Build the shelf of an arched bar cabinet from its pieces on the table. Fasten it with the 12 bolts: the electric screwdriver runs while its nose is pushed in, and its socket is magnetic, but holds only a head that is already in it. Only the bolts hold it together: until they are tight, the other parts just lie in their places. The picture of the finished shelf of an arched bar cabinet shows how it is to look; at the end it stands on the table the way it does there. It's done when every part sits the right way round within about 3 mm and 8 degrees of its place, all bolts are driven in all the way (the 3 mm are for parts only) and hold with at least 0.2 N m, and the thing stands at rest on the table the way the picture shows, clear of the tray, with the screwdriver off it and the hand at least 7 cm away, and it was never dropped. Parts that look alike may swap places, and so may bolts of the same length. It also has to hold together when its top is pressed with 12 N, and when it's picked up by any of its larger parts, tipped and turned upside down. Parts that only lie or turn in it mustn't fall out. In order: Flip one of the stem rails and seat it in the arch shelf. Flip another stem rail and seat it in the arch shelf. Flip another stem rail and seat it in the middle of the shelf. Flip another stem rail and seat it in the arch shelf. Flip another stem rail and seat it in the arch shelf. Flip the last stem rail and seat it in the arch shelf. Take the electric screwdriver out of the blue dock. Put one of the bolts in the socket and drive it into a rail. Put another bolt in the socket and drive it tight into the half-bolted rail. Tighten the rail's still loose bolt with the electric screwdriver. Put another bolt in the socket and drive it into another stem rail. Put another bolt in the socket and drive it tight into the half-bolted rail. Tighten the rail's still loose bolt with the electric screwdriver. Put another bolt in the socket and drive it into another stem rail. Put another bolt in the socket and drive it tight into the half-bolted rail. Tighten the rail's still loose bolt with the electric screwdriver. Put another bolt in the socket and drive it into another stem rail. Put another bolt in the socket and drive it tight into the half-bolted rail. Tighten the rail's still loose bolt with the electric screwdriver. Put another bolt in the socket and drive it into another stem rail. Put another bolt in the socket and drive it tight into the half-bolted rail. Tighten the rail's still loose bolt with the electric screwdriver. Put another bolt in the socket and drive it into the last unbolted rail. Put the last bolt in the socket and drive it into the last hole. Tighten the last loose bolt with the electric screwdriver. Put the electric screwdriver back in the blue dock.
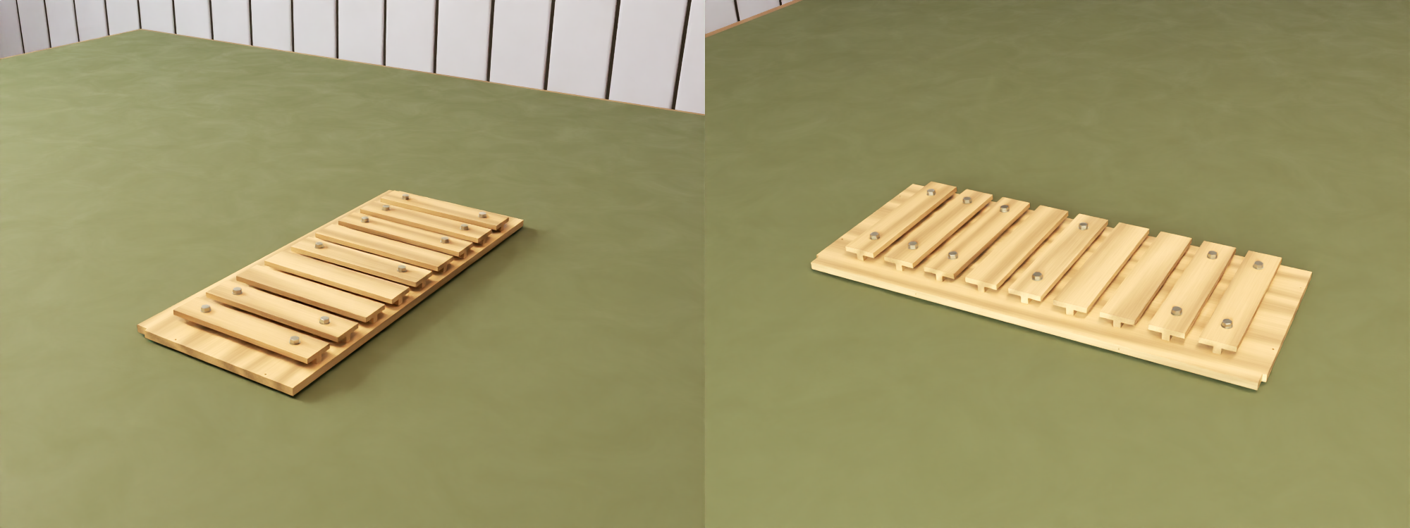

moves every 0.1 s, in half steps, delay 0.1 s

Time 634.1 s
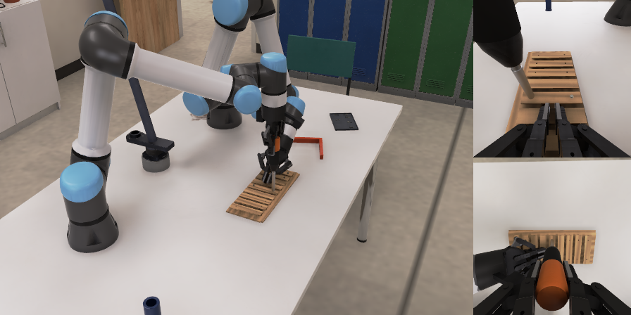C531 R528707606502600499453500412033 L523744617464564432412500547009

hold
hold
hold
hold
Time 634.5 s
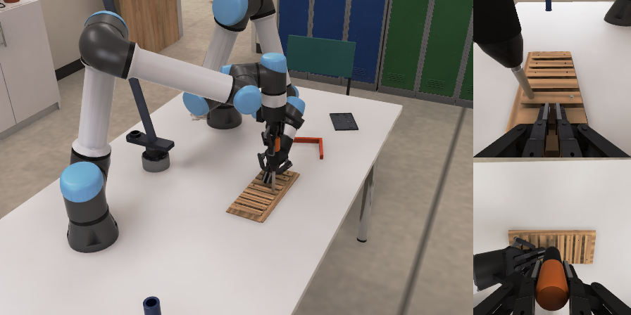C531 R528707606502600499453500412033 L523744617464564432412500547009

hold
hold
hold
hold
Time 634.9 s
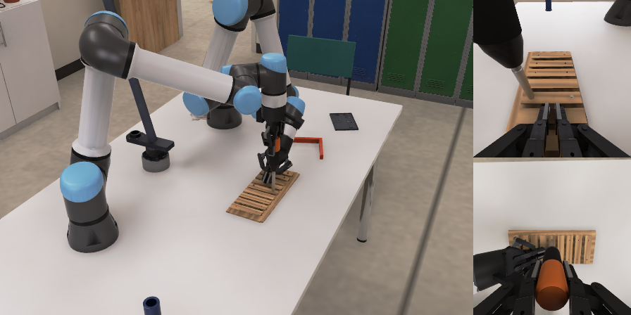C531 R528707606502600499453500412033 L523744617464564432412500547009

hold
hold
hold
hold
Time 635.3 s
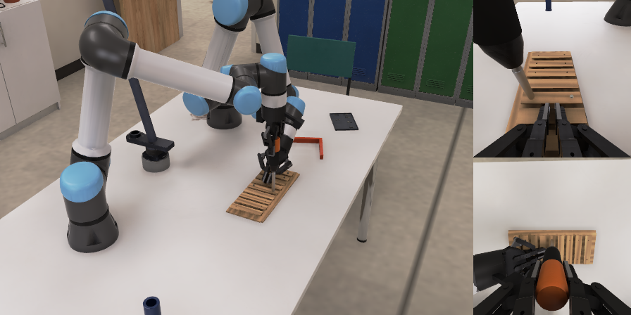C531 R528707606502600499453500412033 L523744617464564432412500547008

hold
hold
hold
hold
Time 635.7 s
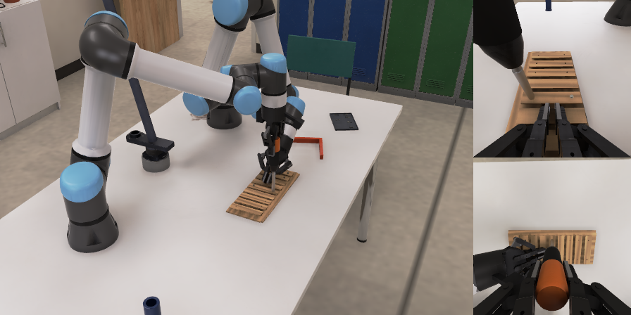C531 R528708606502600499453500412033 L523744617464564432412500547008

hold
hold
hold
hold
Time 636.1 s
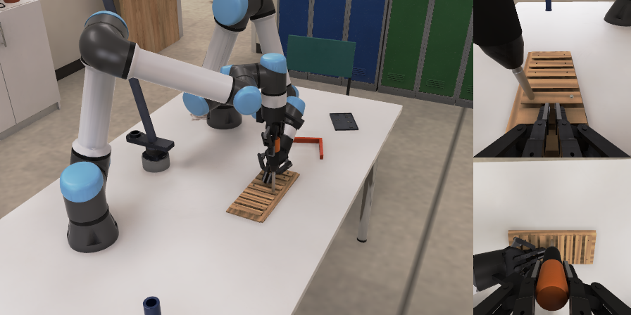C531 R528708606502600499453500412033 L523744617464564432412500547008

hold
hold
hold
hold
